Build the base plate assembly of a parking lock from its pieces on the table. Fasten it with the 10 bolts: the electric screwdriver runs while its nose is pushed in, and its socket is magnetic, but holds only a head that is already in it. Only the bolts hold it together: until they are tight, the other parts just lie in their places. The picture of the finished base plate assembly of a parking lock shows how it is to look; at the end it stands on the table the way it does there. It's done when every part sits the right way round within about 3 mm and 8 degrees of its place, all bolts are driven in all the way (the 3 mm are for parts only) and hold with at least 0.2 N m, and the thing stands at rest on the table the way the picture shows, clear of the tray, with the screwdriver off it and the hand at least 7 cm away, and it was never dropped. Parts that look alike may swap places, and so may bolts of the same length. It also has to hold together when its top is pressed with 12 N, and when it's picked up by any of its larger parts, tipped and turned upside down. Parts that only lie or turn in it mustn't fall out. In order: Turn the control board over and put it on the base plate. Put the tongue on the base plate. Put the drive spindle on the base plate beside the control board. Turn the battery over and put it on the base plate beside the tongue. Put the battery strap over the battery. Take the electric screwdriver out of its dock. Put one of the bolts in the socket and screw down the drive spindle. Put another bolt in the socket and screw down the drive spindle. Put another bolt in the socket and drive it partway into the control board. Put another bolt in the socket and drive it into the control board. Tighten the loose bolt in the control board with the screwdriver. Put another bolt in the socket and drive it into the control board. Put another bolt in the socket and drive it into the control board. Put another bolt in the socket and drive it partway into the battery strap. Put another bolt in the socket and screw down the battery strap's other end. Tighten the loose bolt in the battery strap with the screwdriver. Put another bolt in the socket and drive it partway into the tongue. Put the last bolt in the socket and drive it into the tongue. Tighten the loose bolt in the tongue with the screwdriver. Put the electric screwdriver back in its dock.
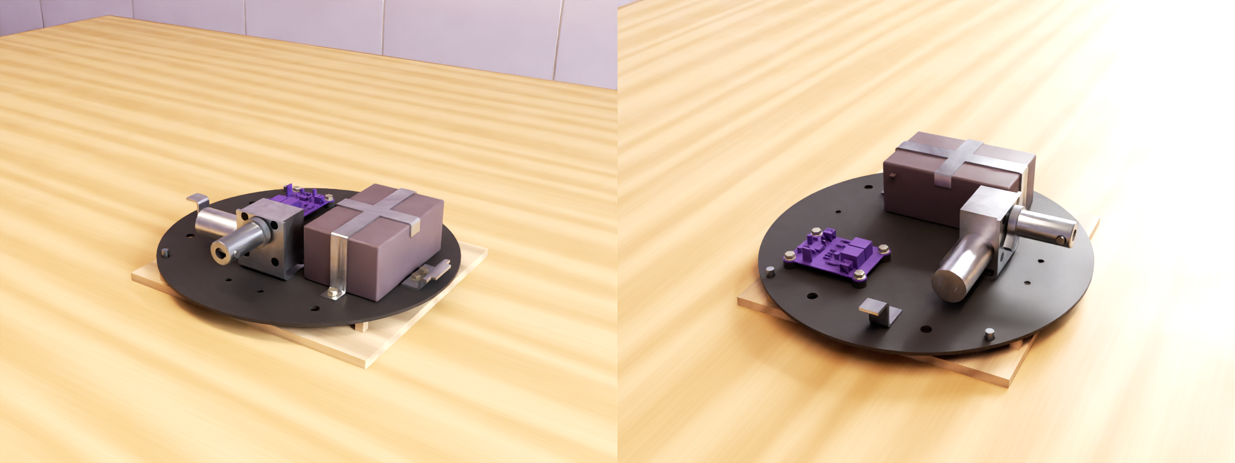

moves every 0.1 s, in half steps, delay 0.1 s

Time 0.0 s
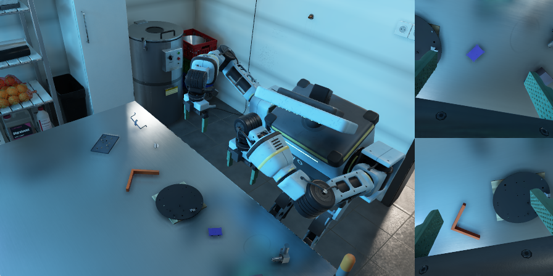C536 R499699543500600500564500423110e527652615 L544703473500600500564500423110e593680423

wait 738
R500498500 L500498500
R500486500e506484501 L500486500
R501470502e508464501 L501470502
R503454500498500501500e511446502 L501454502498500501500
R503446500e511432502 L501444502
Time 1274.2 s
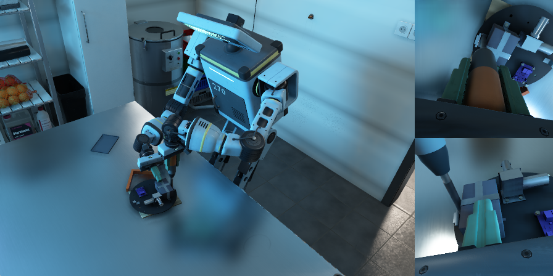C536 R463758514549531419415498448000e471734627 L476734512498600502423499436034e552689495

L487504512491500492500
L487504512491500492500
L486504515492500493500
L486504515492500493500
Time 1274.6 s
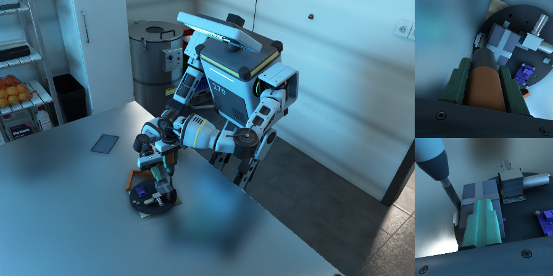C536 R463758514549531419415498448000e471734627 L475734515503600494423499436034e547688498

L485504516491500492500
L486504515
L488504514492502493500
hold
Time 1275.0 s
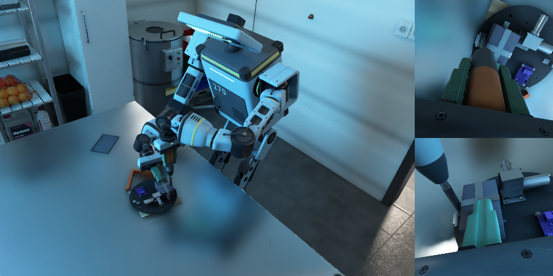C536 R463757514549531419415498448000e471734627 L474734516505599491424498435034e544687499

hold
hold
L490506510
hold
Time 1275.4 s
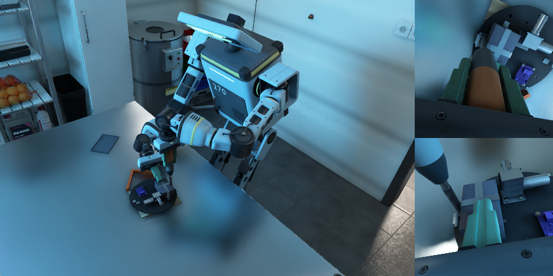C536 R463757514549531419415498448000e471734627 L474734516505599490424498435034e543687499

hold
hold
hold
hold
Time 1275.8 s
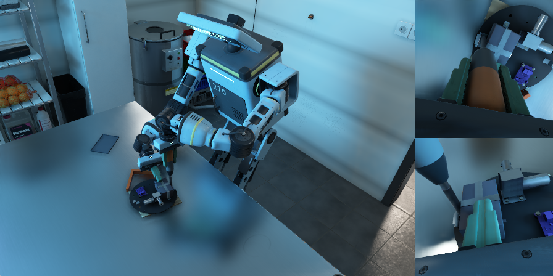C536 R463757514549531419415498448000e471734627 L474734516505599490424498435034e543687499

hold
hold
L490506507498502497500
L494506505500502497500
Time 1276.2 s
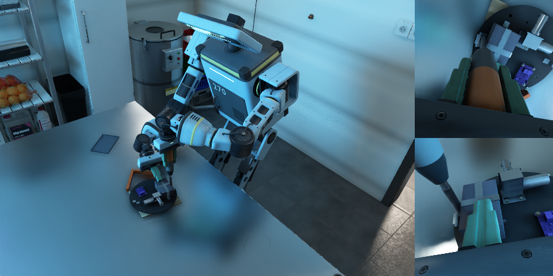C536 R463757514549531419415498448000e471734627 L474734516505599490424498435034e543687499

L496506498503502500500
L498504494504502502500
L501504492507502502500
L503506488508502504500
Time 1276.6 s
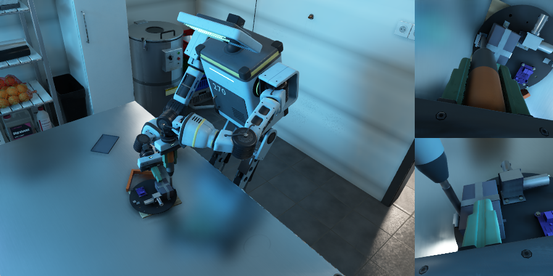C536 R463758514549531419415498448000e471734627 L474734515504600493423498436034e546688498

L505506484511500504500
L507504482512500506500
L508504481512500506500
L510504480511500504500
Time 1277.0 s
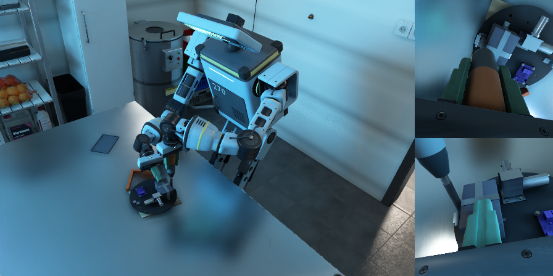C536 R463758514549531419415498448000e471734627 L476734513500600499423500436034e551689496

L510504480511500504500
L510504477511500504500
L510504477510500503500
hold
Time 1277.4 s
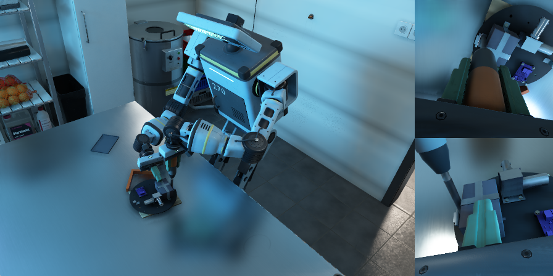C536 R463758514549531419415498448000e471734627 L477734511495600506423500437034e555690494

L507504482507498502500
hold
hold
hold
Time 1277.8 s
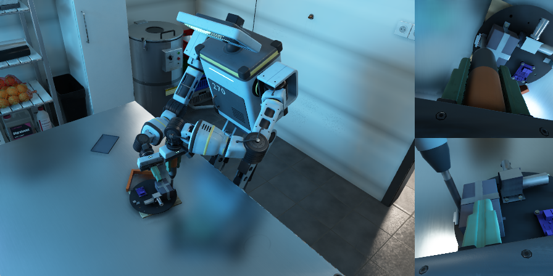C536 R463758515549531419415498448000e471734627 L478734510495600508422501437034e556690494

hold
hold
hold
hold
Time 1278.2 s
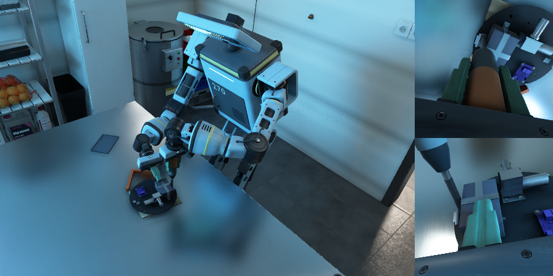C536 R463758515549531419415498448000e471734627 L478734510494600508422501437034e556690494

hold
hold
hold
hold
